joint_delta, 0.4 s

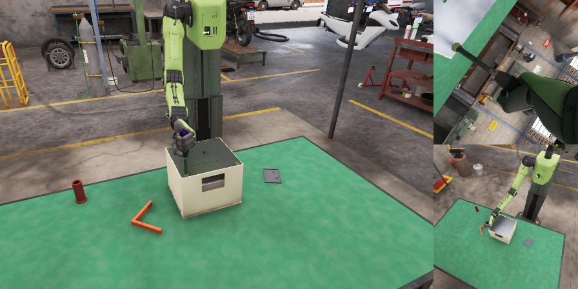R joints 33 9 53 -2 -83, 771 -303 340, 74 -67 -7, 67 74 -5, 0, tips 35 64 103, 20 37 67, 5 36 67, -10 34 61. Torso joints 901. Base. Camera 1622 -403 846, -83 24 -49, 28 96 1

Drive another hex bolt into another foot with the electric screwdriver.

R501501489511500500t499501499i501509489m500508494r499510493 B500500500
